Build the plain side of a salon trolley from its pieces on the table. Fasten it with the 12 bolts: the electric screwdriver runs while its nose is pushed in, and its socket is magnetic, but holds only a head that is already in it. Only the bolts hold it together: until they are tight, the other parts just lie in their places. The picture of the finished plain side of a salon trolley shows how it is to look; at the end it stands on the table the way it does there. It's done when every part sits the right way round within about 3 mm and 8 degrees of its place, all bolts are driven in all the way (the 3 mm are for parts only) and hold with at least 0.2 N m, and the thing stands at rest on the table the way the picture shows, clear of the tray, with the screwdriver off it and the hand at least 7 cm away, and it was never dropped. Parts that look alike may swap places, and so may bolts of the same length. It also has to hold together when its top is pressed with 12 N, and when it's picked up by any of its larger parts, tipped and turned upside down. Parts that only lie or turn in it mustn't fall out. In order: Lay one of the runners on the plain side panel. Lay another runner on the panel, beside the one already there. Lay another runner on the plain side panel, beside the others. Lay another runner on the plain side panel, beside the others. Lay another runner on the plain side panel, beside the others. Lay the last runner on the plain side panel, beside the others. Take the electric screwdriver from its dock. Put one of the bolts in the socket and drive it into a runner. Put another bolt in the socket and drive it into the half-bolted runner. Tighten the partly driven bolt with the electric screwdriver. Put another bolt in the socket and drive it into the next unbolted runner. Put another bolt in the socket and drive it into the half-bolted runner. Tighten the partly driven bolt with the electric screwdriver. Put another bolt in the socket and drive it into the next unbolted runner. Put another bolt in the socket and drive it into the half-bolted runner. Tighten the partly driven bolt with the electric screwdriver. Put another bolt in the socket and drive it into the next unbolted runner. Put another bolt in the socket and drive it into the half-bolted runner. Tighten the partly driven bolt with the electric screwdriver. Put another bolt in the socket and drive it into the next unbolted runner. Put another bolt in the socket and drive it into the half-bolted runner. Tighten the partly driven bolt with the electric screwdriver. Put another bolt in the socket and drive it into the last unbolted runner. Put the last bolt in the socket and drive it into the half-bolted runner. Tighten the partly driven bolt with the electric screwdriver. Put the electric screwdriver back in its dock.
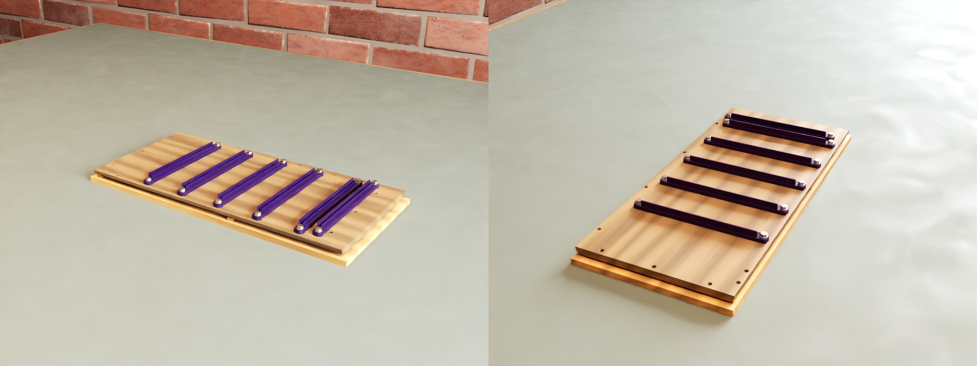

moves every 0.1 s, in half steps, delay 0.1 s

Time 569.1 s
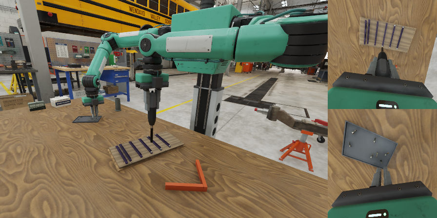C520 R397594461501600499577500564008e406479532 L490548380500600500584500555030e572491337

hold
hold
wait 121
R502500504
R494508512
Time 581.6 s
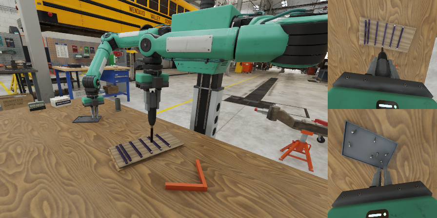C520 R397594461501600499577500564008e406479532 L490548380500600500584500555030e572491337

R488516517500500500505
R488518517
R492520515501498502500
R498516510
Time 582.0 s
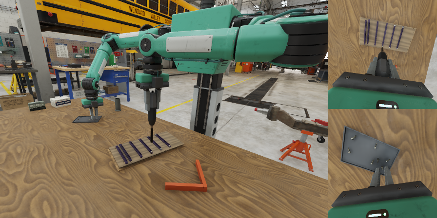C520 R394598464501600499577500564013e406480533 L489548380500600500584500555030e572491337

R502510504
R503504501
hold
R503500501500500500487
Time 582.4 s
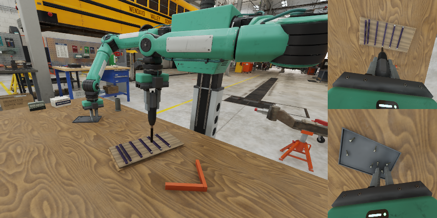C520 R394600465500600500576500565013e406481532 L490548380500600500584500555030e572491337

hold
hold
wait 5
R502498499
R502490499
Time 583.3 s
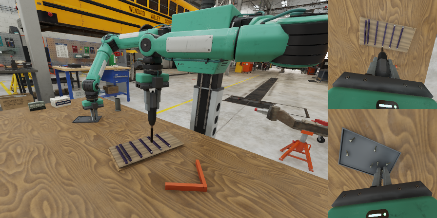C520 R394600465500600500576500565006e406481532 L490548380500600500584500555030e572491337

R503484501
R500490504
R495498504
R496506502
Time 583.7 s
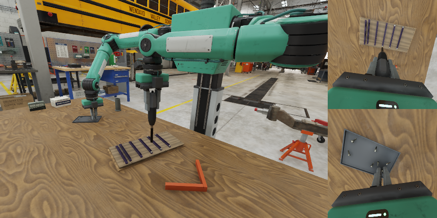C520 R393599465500600500576500565006e406481533 L490548380500600500584500555030e572491337

R500508500
R503504501
R503498501500500500516
hold
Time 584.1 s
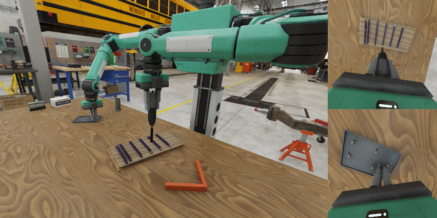C520 R392600465500600500576500565006e406481533 L490548380500600500584500555030e572491337

hold
hold
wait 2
R504494500
R507480497
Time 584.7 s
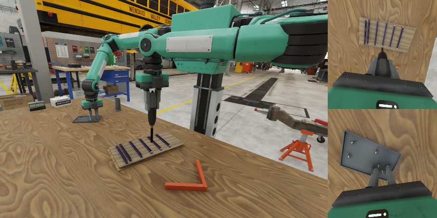C520 R392600465501600500576500565022e406481533 L490548380500600500584500555030e572491337

R510470493498500501487
R514470487
R518478482
R512488488
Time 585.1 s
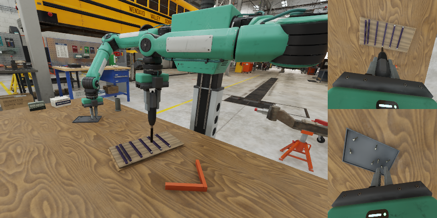C520 R394595464500600499576500565008e406479534 L490548380500600500584500555030e572491337

hold
R503498501
hold
hold
hold
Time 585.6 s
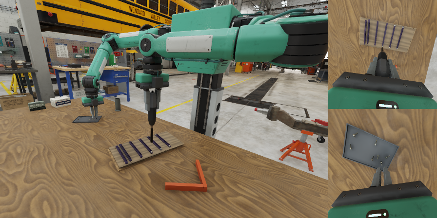C520 R395594462500600499576500565008e406479534 L490548380500600500584500555030e572491337

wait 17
R503500501500504500500 L500494504
R501508502502514499500e497502484 L493488512
R498516505502520499500 L483478526
R497520504501520502500 L473464542
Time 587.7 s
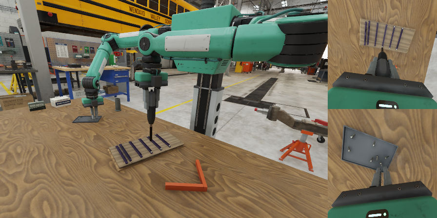C520 R395596462501600500580499560008e406479533 L488547382500600500584500555030e571490338

R499520503501516502500 L466454554498498501500
R501514502500508500500 L461454558
R502508499 L461456557
R502504499 L465456552
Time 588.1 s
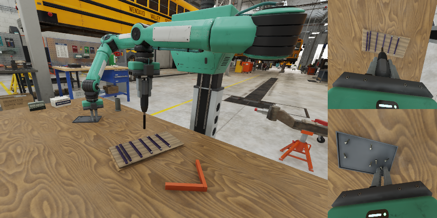C520 R394600463501600500586499552008e406482531 L478537395500600499583501556030e555486343

R504502500500500500492 L471460545
L477472531
L487482515
L498490505
